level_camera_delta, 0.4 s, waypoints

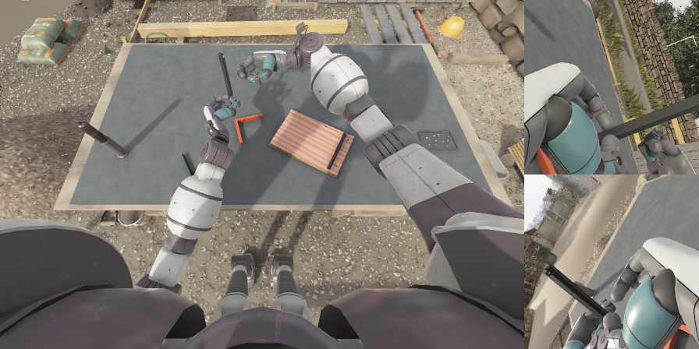R -60 488 557, -64 15 -75, -71 25 66, 8, tips 24 38 133, 26 78 135, 9 55 93. L -110 531 523, 58 -2 82, 78 -30 -56, 1, tips 25 -42 133, 27 -72 135, 9 -56 79. Base. Head 0 68. Camera 724, 0 93 38, 100 0 0

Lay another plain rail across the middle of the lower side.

R490503487500500500499t500500500i500500500m500500500 L533501498512503496499t501495498i500504498m500501501 B500500500
